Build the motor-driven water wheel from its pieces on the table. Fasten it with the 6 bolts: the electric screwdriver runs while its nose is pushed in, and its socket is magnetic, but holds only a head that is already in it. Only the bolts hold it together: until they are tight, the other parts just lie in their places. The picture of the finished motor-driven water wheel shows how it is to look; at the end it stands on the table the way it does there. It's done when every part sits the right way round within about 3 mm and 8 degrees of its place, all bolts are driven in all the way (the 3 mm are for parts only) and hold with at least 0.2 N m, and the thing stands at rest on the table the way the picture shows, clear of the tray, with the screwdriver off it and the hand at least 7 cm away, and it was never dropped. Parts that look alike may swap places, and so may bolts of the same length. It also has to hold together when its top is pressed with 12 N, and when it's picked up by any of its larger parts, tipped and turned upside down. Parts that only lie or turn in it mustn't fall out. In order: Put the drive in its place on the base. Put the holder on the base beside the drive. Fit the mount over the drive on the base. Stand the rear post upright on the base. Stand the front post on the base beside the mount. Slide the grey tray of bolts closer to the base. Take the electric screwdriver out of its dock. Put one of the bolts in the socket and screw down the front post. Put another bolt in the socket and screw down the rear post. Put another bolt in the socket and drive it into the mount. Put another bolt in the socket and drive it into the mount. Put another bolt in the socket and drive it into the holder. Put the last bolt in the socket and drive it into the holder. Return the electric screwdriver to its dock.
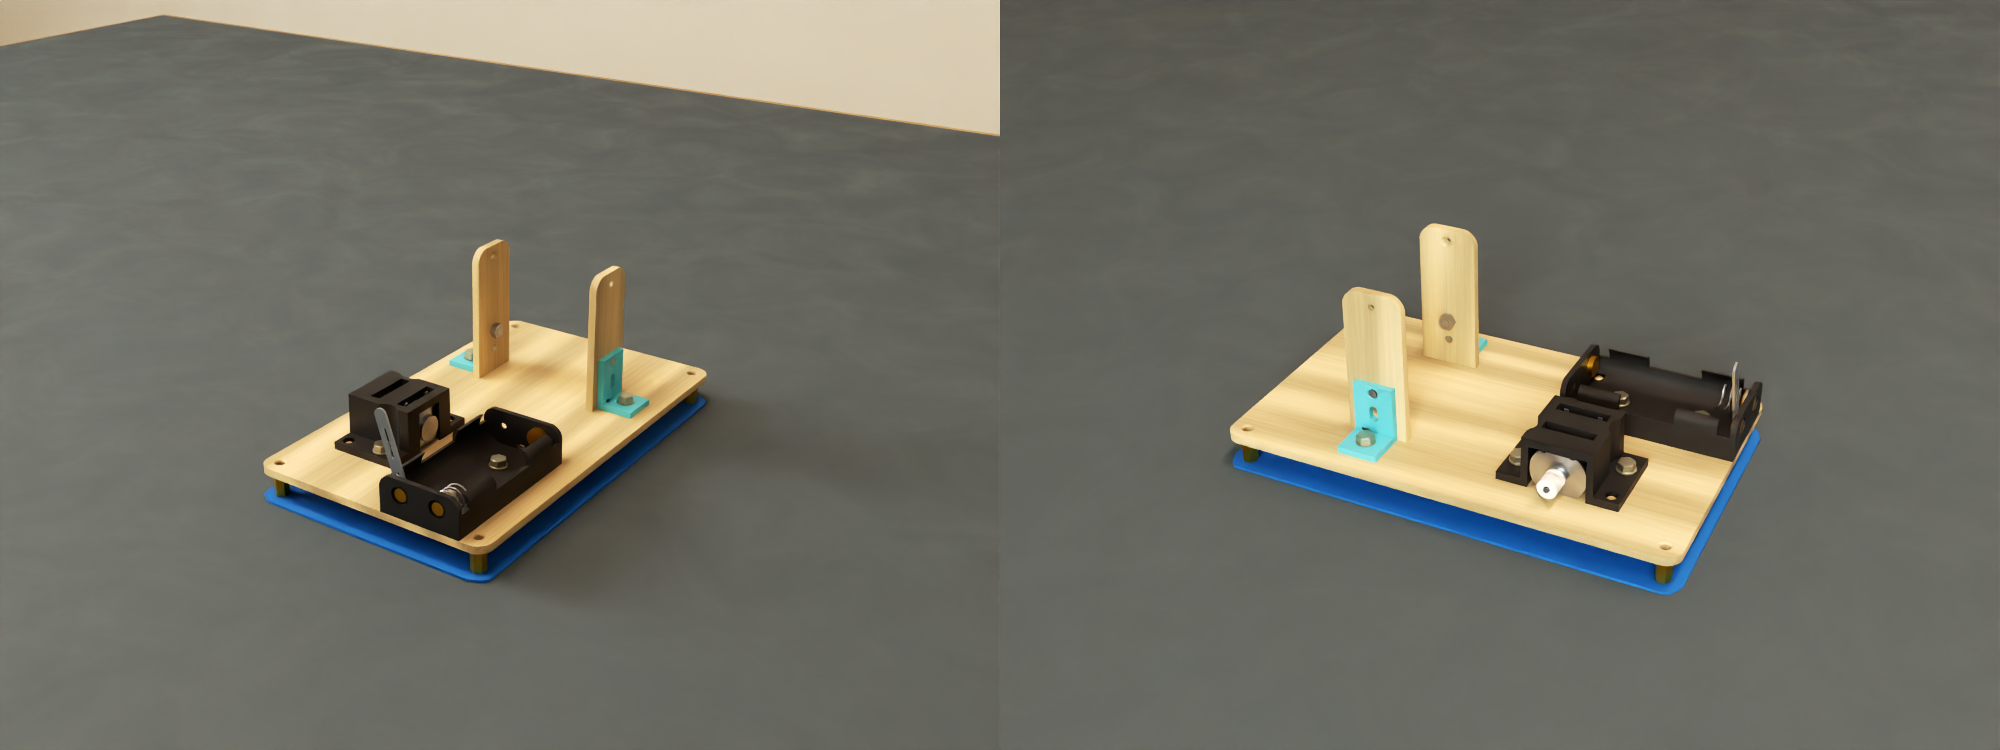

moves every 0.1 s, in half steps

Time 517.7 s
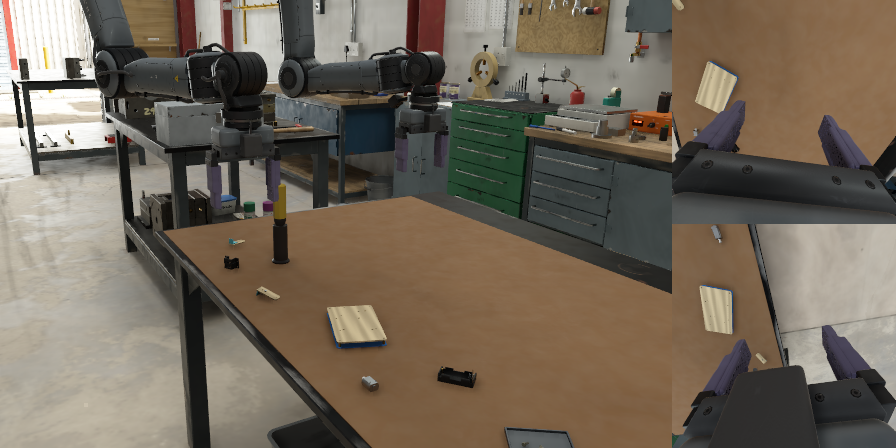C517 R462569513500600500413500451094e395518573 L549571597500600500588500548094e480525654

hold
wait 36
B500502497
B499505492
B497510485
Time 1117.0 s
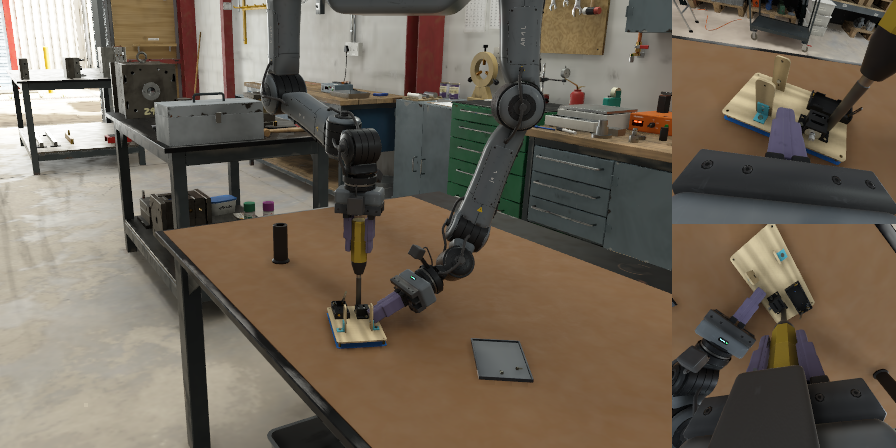C517 R514607560500600501403500525032e470533637 L520639547416542465462501592000e596534578

hold
R500508500
hold
hold
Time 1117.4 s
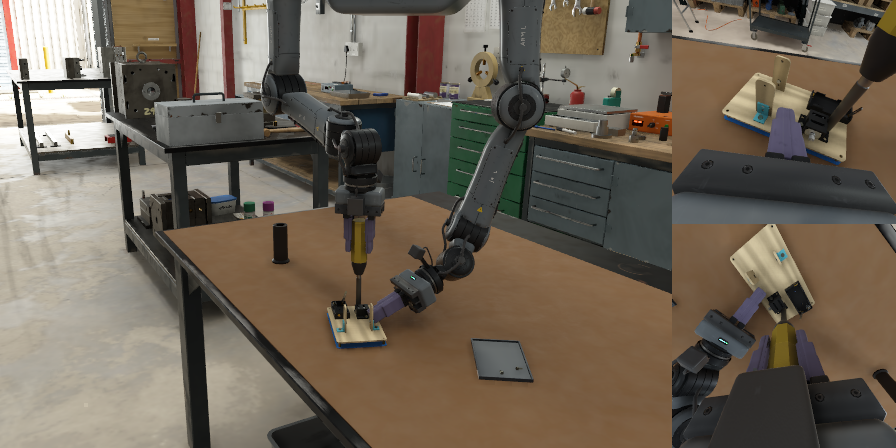C517 R514607560500600501403500525032e470533636 L520639547416542465462501592000e596534578

R500508500
hold
R500508500
hold
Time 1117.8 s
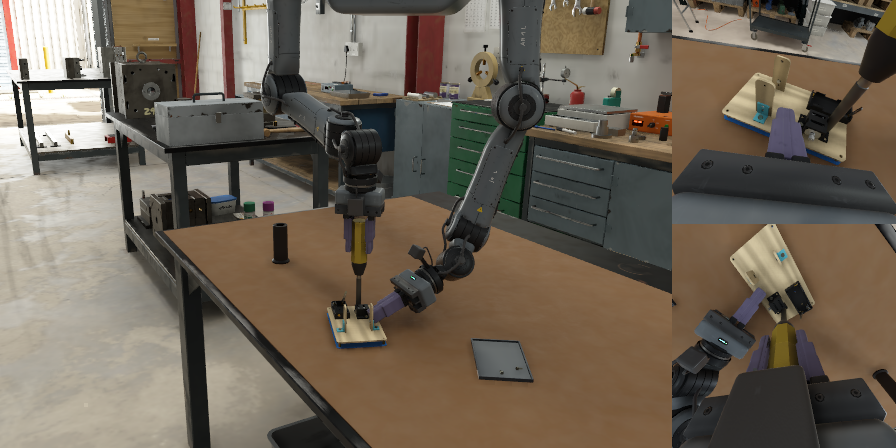C517 R514608560500600501403500525032e470533636 L520639547416542465462501592000e596534578

hold
hold
hold
hold
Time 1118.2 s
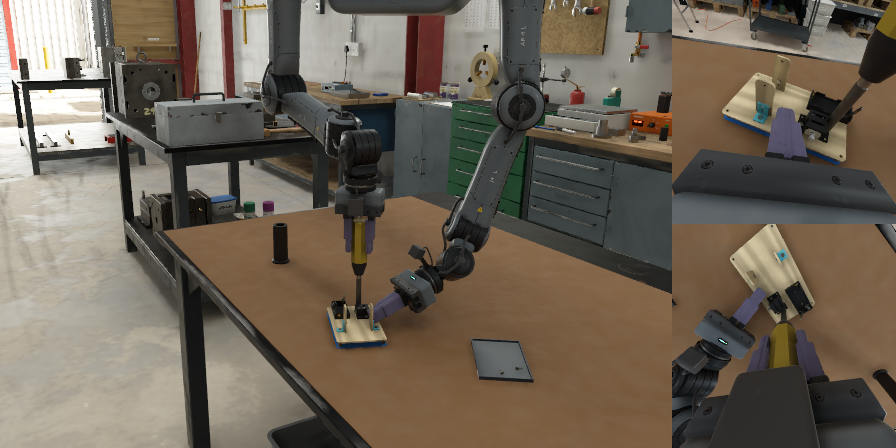C517 R514608560500600501403500524032e470533636 L520639547416542465462501592000e596534578

hold
hold
hold
hold
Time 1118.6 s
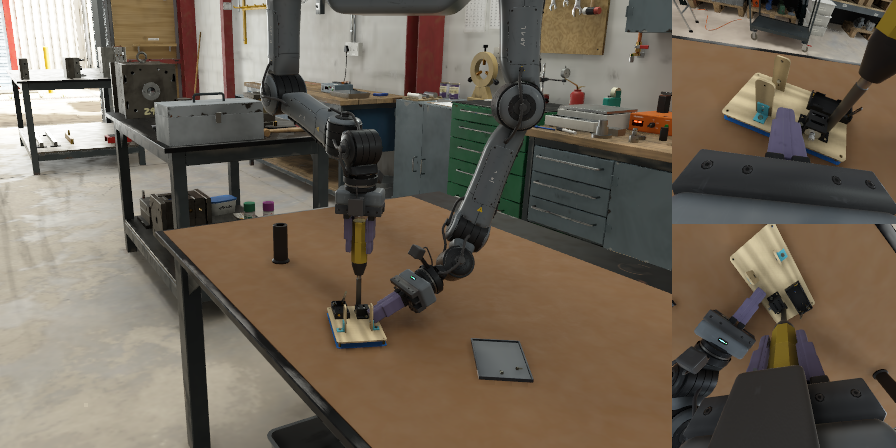C517 R514608560500600501403500524032e470533636 L520639547416542465462501592000e596534578

hold
hold
hold
hold
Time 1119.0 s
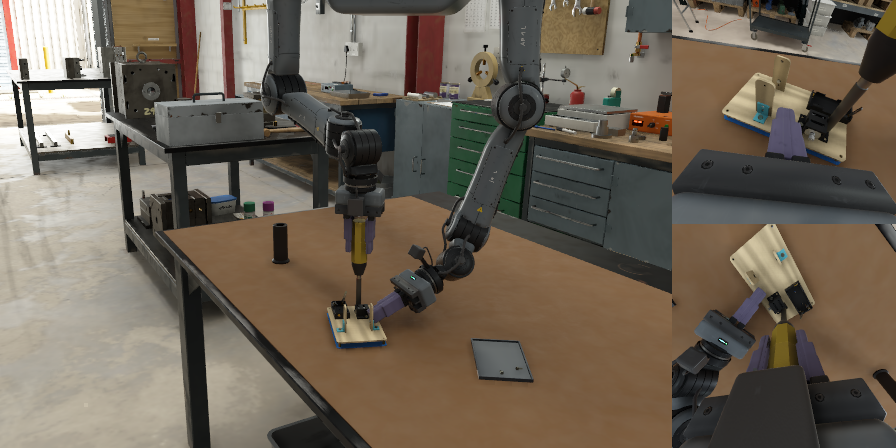C517 R514608560500600501403500524032e470533636 L520639547416542465462501592000e596534578

hold
hold
hold
hold
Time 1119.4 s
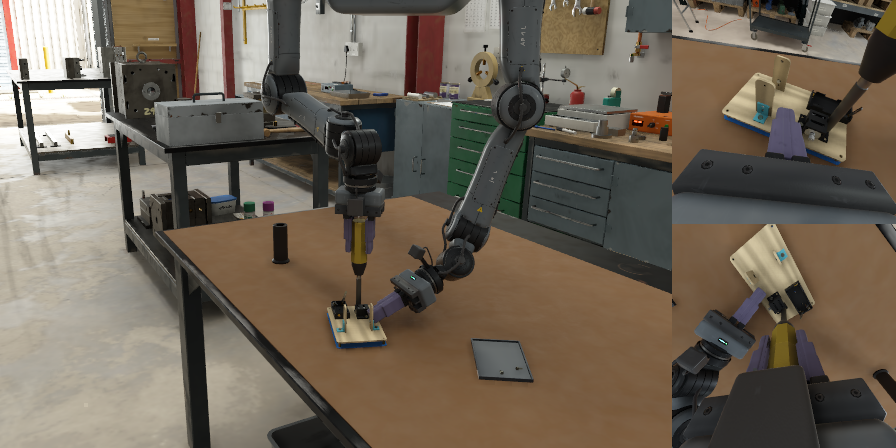C517 R514608560500600501403500525032e470533636 L520639547416542465462501592000e596534578

hold
hold
hold
hold
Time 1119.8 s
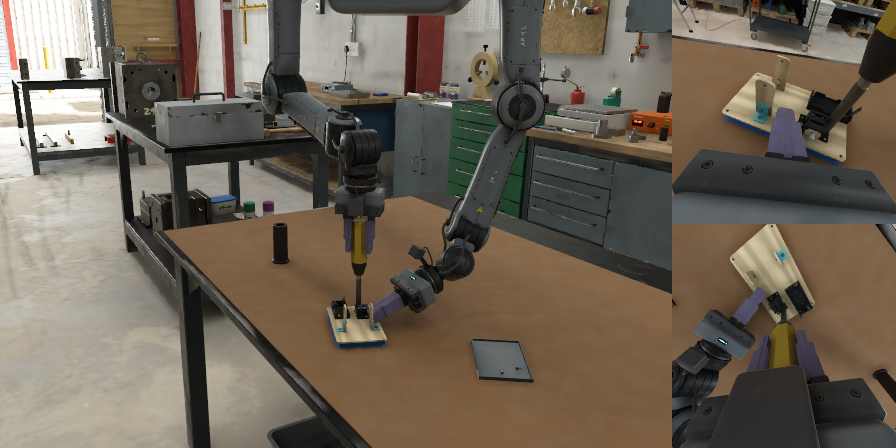C517 R514608560500600501403500525032e470533636 L520639547416542465462501592000e596534578

hold
hold
hold
hold
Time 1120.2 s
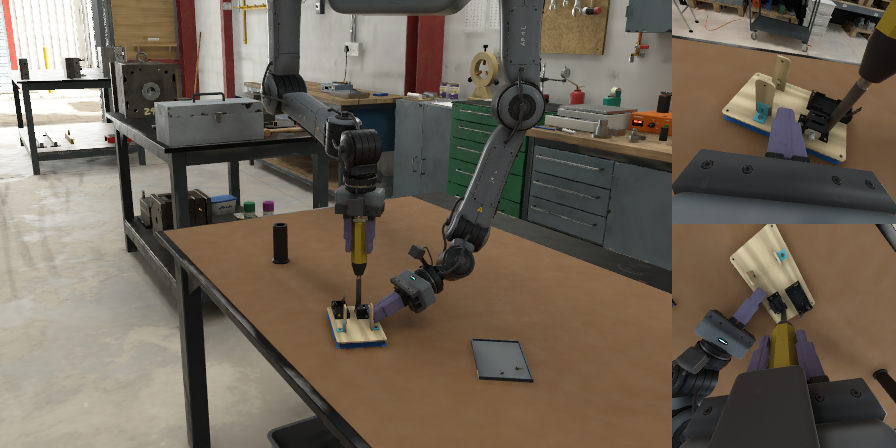C517 R514608560500600501403500525032e470533636 L520639547416542465462501592000e596534578

hold
hold
hold
hold
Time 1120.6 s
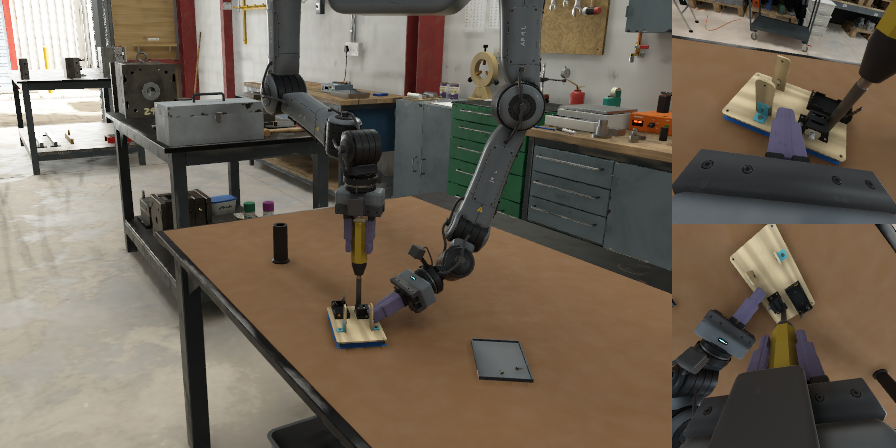C517 R514608560500600501403500524032e470533636 L520639547416542465462501592000e596534578

hold
hold
hold
hold
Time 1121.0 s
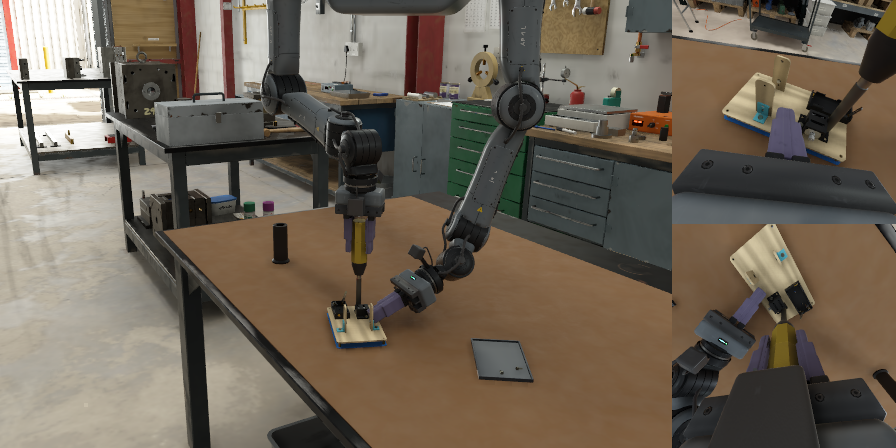C517 R514608560500600501403500524032e470533636 L520639547416542465462501592000e596534578

hold
hold
hold
hold
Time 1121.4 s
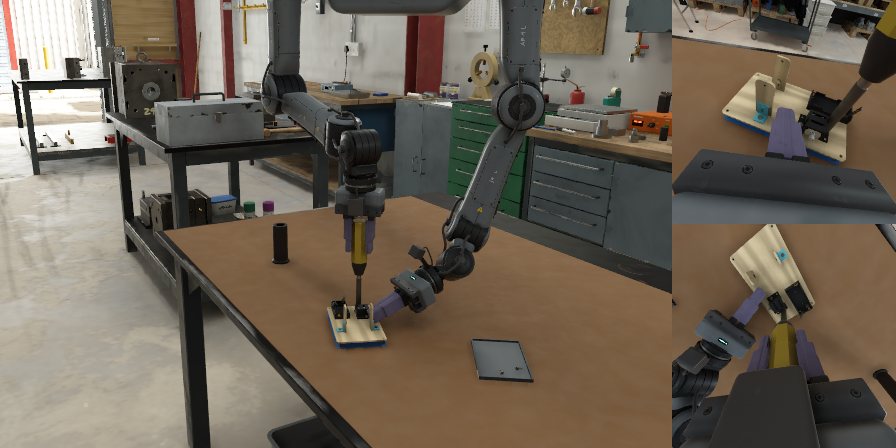C517 R514608560500600501403500525032e470533636 L520639547416542465462501592000e596534578

hold
hold
hold
hold
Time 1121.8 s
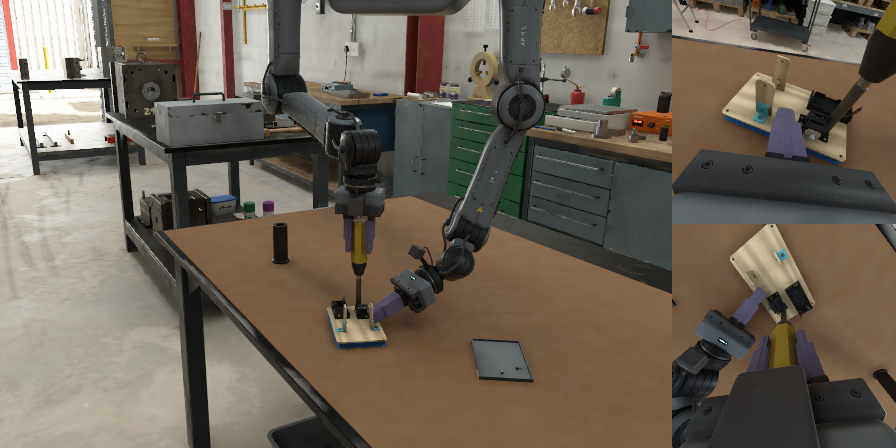C517 R514608560500600501403500525032e470533636 L520639547416542465462501592000e596534578

hold
hold
hold
hold
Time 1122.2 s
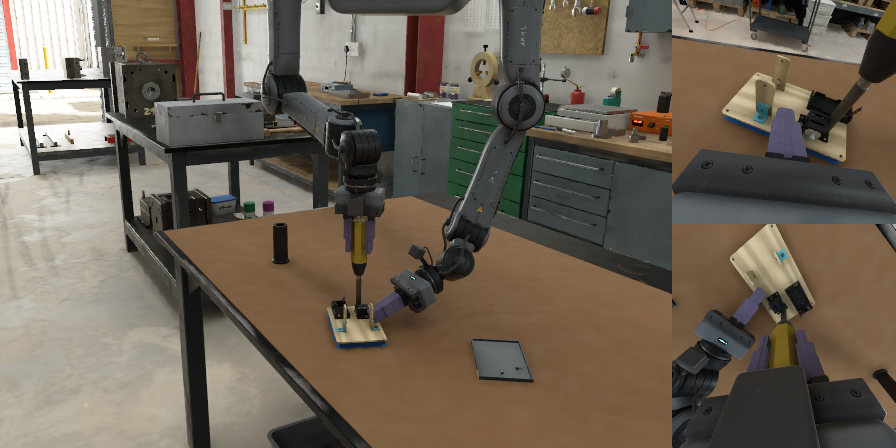C517 R514608560500600501403500525032e470533636 L520639547416542465462501592000e596534578

hold
hold
hold
hold
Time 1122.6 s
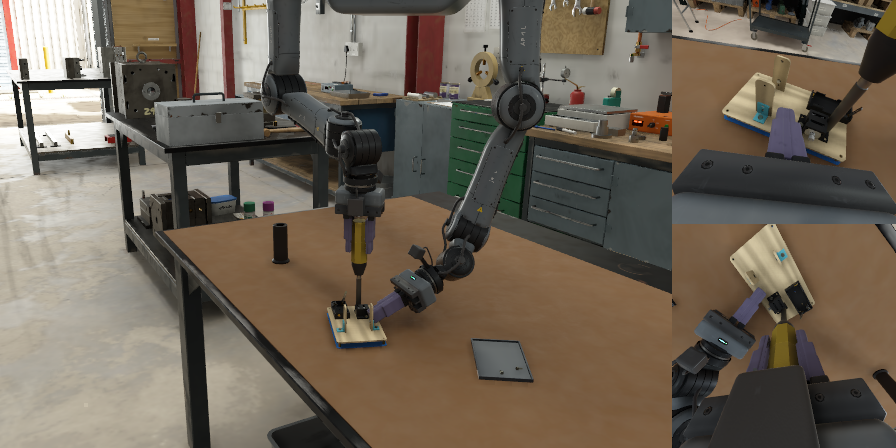C517 R514608560500600501403500525032e470533636 L520639547416542465462501592000e596534578

hold
hold
hold
hold
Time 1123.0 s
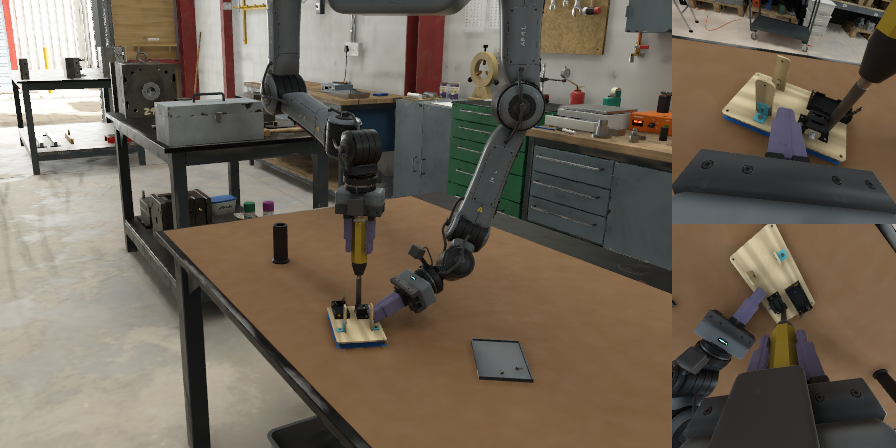C517 R514608560500600501403500524032e470533636 L520639547416542465462501592000e596534578

hold
hold
hold
hold
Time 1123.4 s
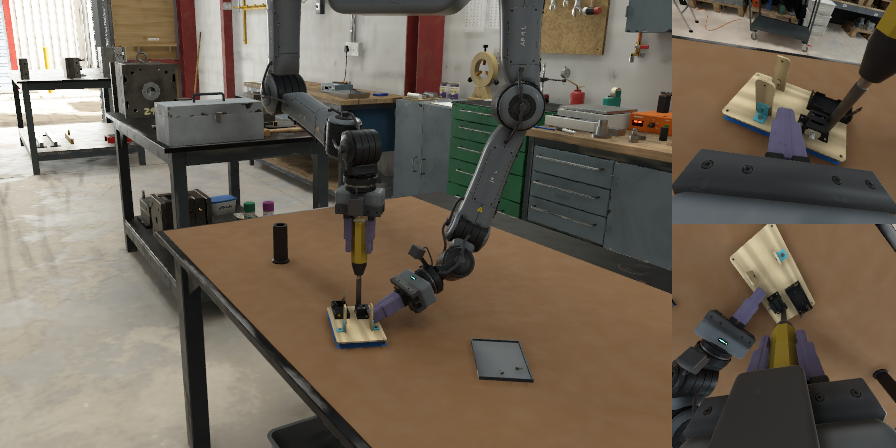C517 R514608560500600501403500525032e470533636 L520639547416542465462501592000e596534578

hold
hold
hold
hold
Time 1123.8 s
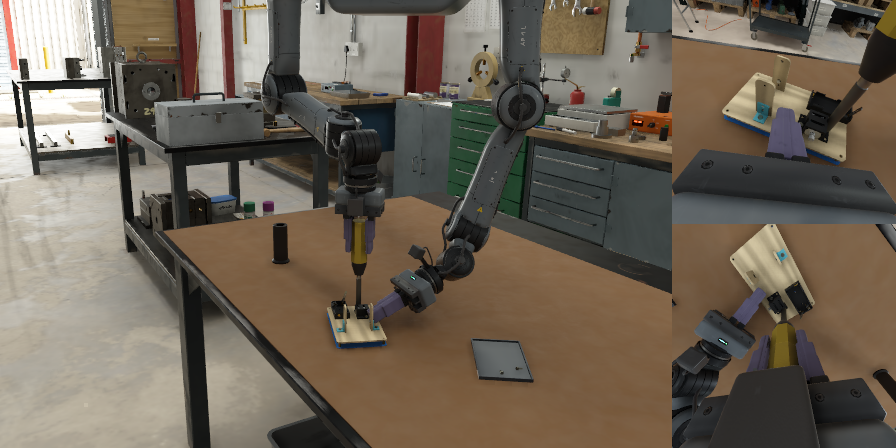C517 R514608560500600501403500525032e470533636 L520639547416542465462501592000e596534578

hold
hold
hold
hold
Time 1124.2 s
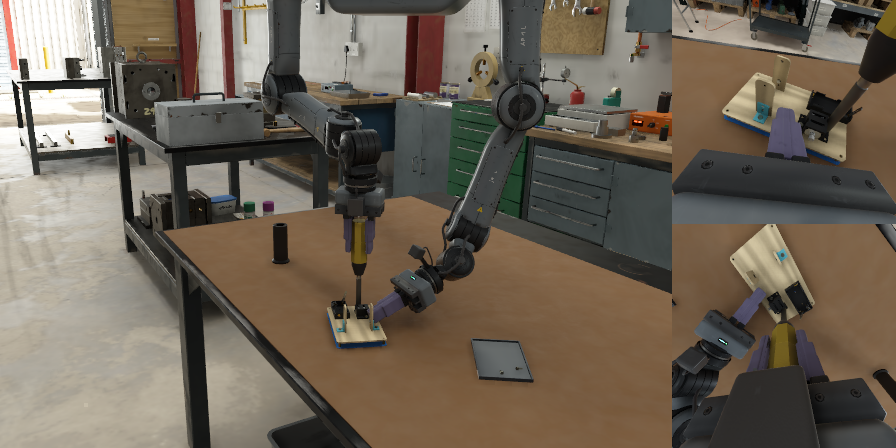C517 R514608560500600501403500525032e470533636 L520639547416542465462501592000e596534578

hold
hold
hold
hold
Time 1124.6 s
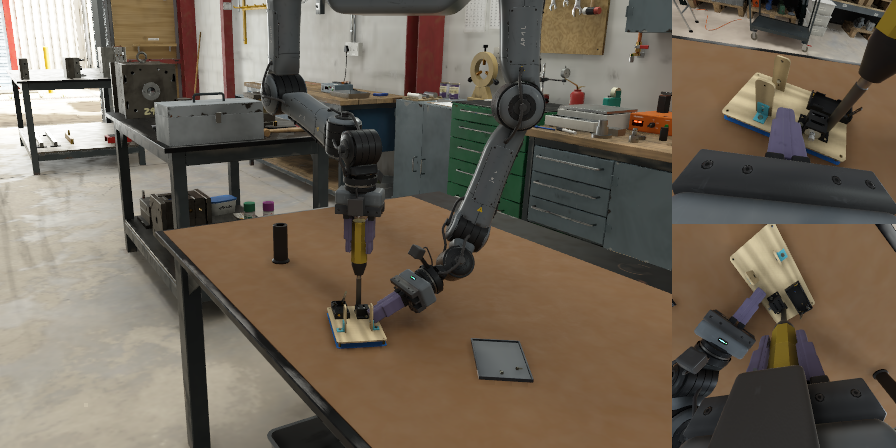C517 R514608560500600501403500525032e470533636 L520639547416542465462501592000e596534578

hold
hold
hold
hold
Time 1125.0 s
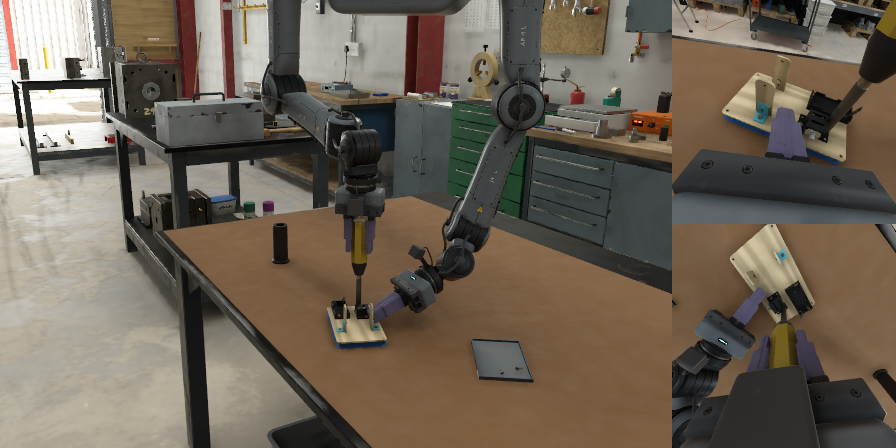C517 R514608560500600501403500524032e470533636 L520639547416542465462501592000e596534578

hold
hold
hold
hold
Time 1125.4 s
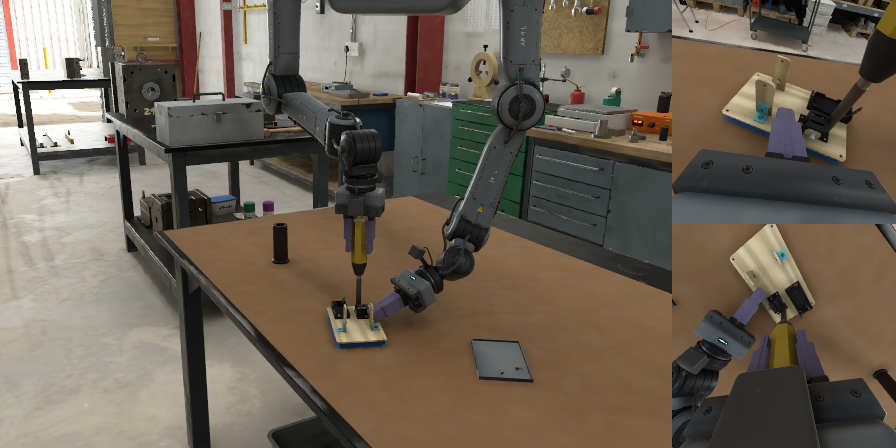C517 R514608560500600501403500525032e470533636 L520639547416542465462501592000e596534578

hold
R500504500
R501496502
R501486502
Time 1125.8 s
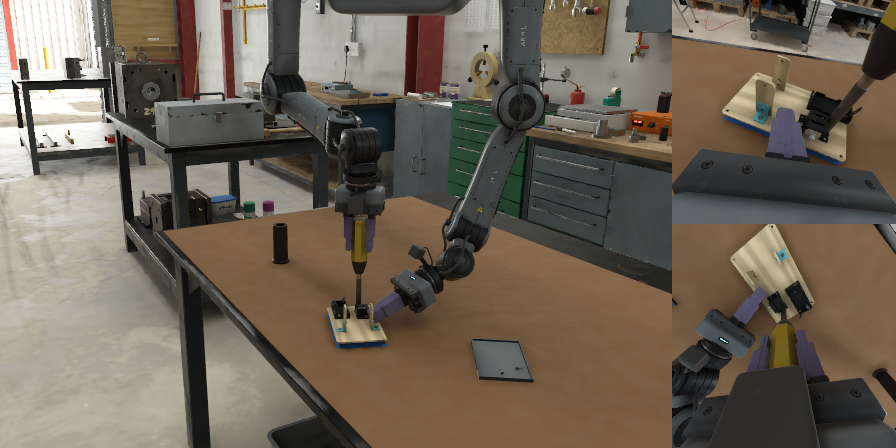C517 R514607560500600500403500525032e470533636 L520639547416541465462501592000e596534578

R499474503
R499454503 L503506503
R490444497 L503504503
R479442489 L506498504
